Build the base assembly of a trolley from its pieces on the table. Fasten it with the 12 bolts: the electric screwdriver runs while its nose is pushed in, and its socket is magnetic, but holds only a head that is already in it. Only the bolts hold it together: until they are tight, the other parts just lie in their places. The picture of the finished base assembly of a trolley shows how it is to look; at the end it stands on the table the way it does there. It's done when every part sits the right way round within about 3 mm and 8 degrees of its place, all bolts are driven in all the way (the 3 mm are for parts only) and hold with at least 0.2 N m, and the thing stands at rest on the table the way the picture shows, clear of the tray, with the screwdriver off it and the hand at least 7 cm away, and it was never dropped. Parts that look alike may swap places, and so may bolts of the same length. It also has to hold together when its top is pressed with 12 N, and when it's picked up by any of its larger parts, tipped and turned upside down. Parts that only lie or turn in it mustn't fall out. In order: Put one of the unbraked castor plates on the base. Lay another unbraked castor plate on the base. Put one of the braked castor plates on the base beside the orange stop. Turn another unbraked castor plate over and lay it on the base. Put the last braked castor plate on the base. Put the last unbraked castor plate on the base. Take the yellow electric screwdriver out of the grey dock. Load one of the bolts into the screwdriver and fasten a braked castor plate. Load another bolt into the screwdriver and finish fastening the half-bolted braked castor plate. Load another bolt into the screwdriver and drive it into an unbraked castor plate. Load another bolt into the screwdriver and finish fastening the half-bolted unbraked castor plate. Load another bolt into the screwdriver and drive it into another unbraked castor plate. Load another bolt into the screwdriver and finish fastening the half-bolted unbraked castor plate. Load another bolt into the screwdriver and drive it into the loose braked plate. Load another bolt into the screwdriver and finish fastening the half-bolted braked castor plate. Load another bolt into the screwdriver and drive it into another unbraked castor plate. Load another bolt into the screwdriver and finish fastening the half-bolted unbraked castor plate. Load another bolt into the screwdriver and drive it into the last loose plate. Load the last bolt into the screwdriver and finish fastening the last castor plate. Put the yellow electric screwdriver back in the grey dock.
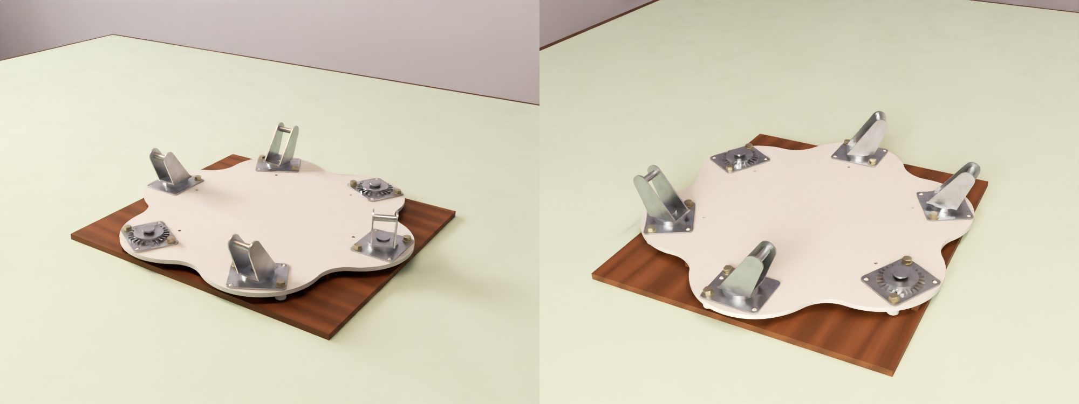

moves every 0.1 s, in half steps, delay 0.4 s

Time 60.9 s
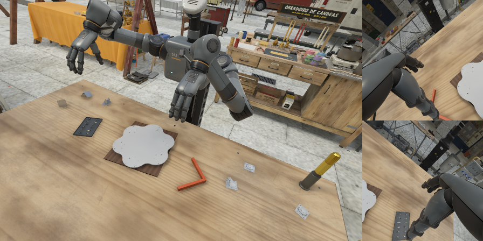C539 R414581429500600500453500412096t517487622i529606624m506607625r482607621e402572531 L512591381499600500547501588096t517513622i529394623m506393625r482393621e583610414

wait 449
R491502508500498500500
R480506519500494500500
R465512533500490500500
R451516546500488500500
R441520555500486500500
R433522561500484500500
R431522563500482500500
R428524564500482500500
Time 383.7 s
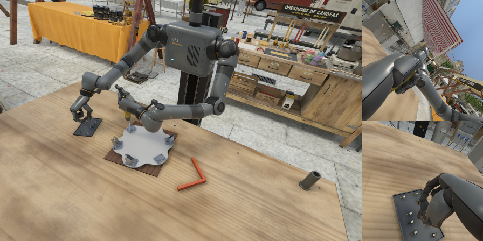C539 R392659430525595481426506432000t518540607i524553608m506544569r487541561e424620543 L446611438471483594594514531000t569406579i524457576m506459574r487462570e561627444

R585488501484492443500 L537426517499498502500r500499495
R587486502484492443500 L538438520i500500495
R585488501484492443500 L532452518499498502500
R585492501485494441500 L522466511m500499494
R584490500486494443500 L515478507
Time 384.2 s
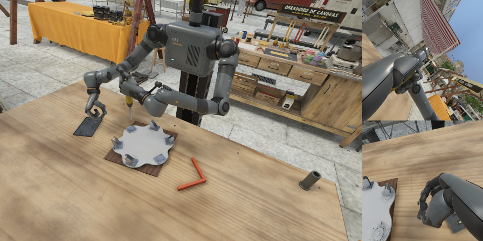C539 R419653431573562471443532424000t518540607i524553608m506544569r487541561e431625548 L452589441470483594594514532000t569406579i524457576m506459573r487462570e567625440

R582490500487494448500 L507488504i500500495
R576490498489494455500 Lr500499495
R563490498492496466500
R549486496494498477500
R542484494498498487500
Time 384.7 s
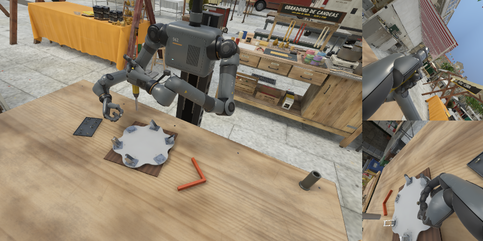C539 R441648431594517471466544417000t518540607i524553608m506544569r487541561e440631549 L457581443470483594593515533000t569406579i524457575m506459573r487463570e572625439

R538480493498498493500
R531480493
R525482493
R516490496
hold
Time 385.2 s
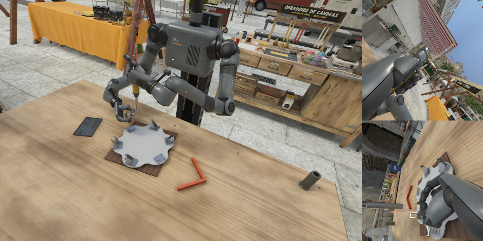C539 R456643430596492473480545413000t518540607i524553608m506544569r487541561e450635548 L457580443470482594593515533000t569406579i524458575m506460573r487463569e572625439

hold
hold
hold
hold
hold
hold
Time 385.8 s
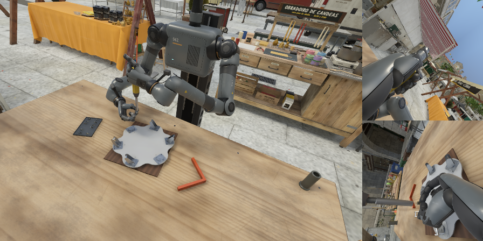C539 R461641429596491473480545413000t518540607i524553608m506544569r487541561e451636548 L457581443470482594593515533000t569406579i524458575m506460573r487463569e572625439

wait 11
R502498501500496500500
R502496499500488500500
R502496499500480500500
R503496497500472500500
R503494497500468500500
R501492498500470500500
R501494498500474500500
R501496498499478502500
R500496500499484502500
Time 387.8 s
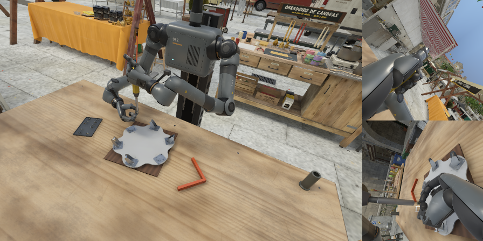C539 R462640429599491487493545411000t518540607i524553608m506544569r487541561e447635543 L457580443470482594593515533000t569406579i524458575m506460573r487463569e572625439

R499498502500492500500
hold
hold
hold
hold
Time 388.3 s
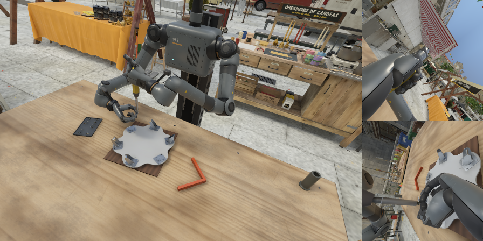C539 R462638429599491510513545412000t518540607i524553608m506544569r487541561e440632532 L457581443470482594593515533000t569406579i524458575m506460573r487463569e572625439

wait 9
R502496501
R502494499498498499500
R502494501
R502496501
R500496500
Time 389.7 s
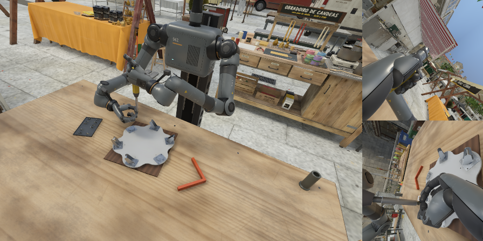C539 R462638429599491511514545412000t518540607i524553608m506544569r487541561e440631532 L457581443470482594593515533000t569406579i524458575m506460573r487463569e572625439

hold
R498498501
R498498501
R498498501
R496498501t502502499
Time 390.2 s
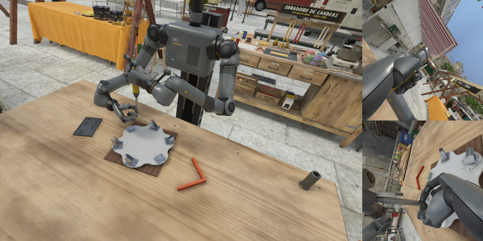C539 R462637429599490512515544412000t518540607i524553608m506544569r487541561e439631531 L457580443470483594593515533000t569406579i524458575m506460573r487463569e572625439

hold
R498500501i500496498 Li500500495
R500500500
R504498499
Rt501503499
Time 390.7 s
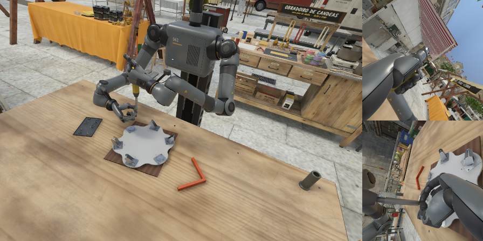C539 R461637429599490512515544412000t518540607i524553608m506544569r487541561e439631531 L457580443470483594593515533000t569406579i524458575m506460573r487463569e572625439

R504500499 Lr500499495
R506500500
R506500500 Lm500499494
R502500501 Lr500499495
R499500502
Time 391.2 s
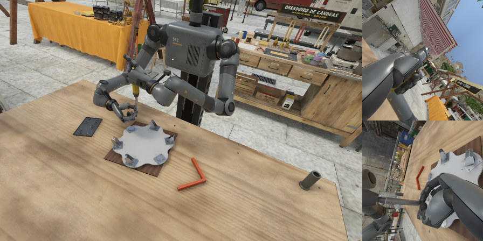C539 R461637429599490512515544412000t518539607i524552608m506544569r487541561e439631531 L457581443470483594593515533000t569406579i524458575m506460573r487463569e572625439

R497500503
R498498501 Li500500495
R498498499499494502500
R500498500499488502500
R500500500500484500500
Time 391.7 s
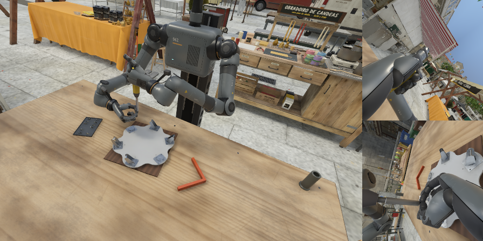C539 R462637429599490512515544412000t518539607i524552608m506544569r487541561e439631531 L457581443470483594593515533000t569406579i524458575m506460573r487463569e572625439

R500500500500486500500
R500498500500498500500
R499498502500510500500
R501498502500514500500
R501498502500516500500
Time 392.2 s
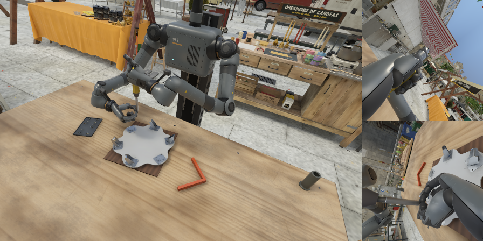C539 R461637429597491521523544413000t518539607i524552608m506544569r487541561e438630528 L457581443470482594593515533000t569406579i524458575m506460573r487463569e572625439

R501500502500516500500
R500500500500516500500
R501500502500516500500
R501500502500514500500
R501498502500510500500
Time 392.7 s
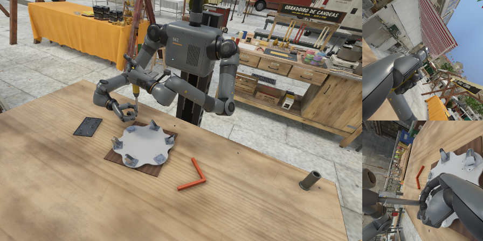C539 R461637429599491511514544411000t518539607i524552609m506544569r487541561e439631531 L457580443470482594593515533000t569406579i524458575m506460573r487463569e572625439

hold
R500498500
hold
R500500500
R500504500
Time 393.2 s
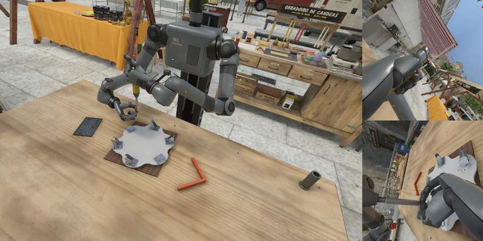C539 R462637429600491499503544410000t518539607i524552609m506544569r487541561e442633538 L457580443470482594593515533000t569406579i524458575m506460573r487463569e572625439

R502506501 Li500500495
R501510502
R499512502 Lr500499495
R499510502
R500506500
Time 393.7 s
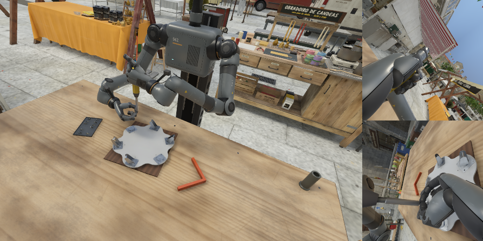C539 R462637429600491499503544410000t518539607i524552609m506544569r487541561e442633538 L457581443470483594593515533000t569406579i524458575m506460573r487463569e572625439

R502506501
hold
hold
hold
hold
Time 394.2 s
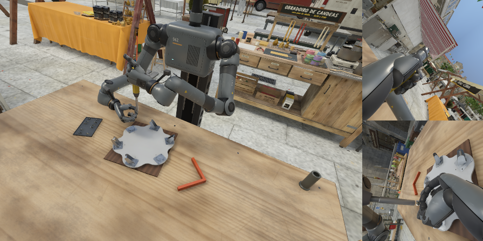C539 R461640429600491499503544410000t518539607i524552609m506544569r487541561e443633537 L457580443470482594593515533000t569406579i524458575m506460573r487463569e572625439

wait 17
R500498500501496502500
R500496500503490505500
R501496498504484507500
R501496498503482509500t500503499
R501496498503484509500
R501496498504488507500
R502496501503492505500
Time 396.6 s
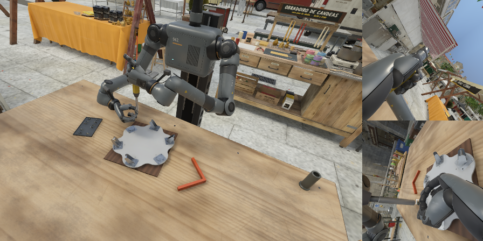C539 R462640429600493503506545411000t518539607i524552609m506544569r487541561e441632536 L457580443470482594593515533000t569406579i524458575m506460573r487463569e572625439

hold
hold
hold
hold
hold
